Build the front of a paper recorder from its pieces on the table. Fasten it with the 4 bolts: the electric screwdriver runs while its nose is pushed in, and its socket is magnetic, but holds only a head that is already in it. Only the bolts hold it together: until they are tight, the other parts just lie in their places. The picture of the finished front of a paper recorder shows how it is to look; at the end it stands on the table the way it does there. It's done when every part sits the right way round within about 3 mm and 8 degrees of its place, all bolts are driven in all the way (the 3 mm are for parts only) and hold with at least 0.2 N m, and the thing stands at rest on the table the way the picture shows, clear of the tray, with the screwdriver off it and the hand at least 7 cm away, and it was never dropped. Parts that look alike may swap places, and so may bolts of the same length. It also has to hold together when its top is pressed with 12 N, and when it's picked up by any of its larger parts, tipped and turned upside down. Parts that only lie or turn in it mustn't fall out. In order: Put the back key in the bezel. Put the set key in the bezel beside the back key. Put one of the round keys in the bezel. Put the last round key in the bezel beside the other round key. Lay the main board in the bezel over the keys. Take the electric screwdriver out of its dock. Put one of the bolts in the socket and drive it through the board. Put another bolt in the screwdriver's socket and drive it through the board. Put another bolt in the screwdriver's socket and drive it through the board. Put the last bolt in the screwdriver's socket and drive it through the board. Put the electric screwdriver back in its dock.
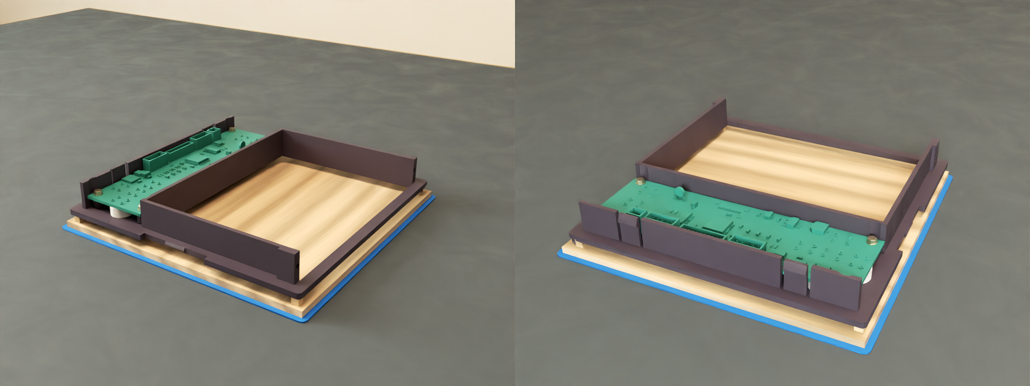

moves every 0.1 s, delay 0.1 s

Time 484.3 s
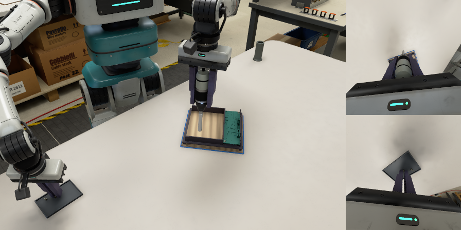C537 R413677387500597524400500502006e379581430 L520621423499600499407500538037e543570494

R501502498487500500500
R500502500488500500506
R500502501490500500500
R500502501494500499500
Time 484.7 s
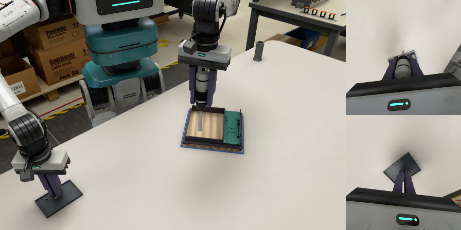C537 R413677386500600505400499502006e369575433 L520620423499600499407500538037e543570494

hold
hold
hold
R500502501500500501490
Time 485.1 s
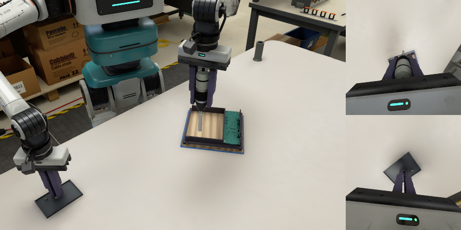C537 R414677386501600499400501502006e366574434 L520620423499600499407500538037e543570494

hold
R500502501501500500500
hold
hold
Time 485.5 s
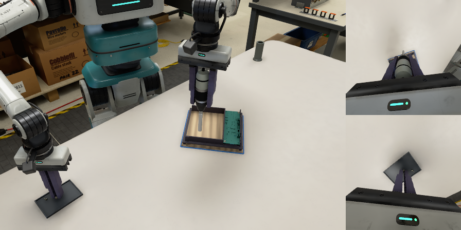C537 R414677386500600498400500503006e367574434 L520620423499600498407500538037e543570494

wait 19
R499502501501500500514
R499502501501500500504
hold
hold
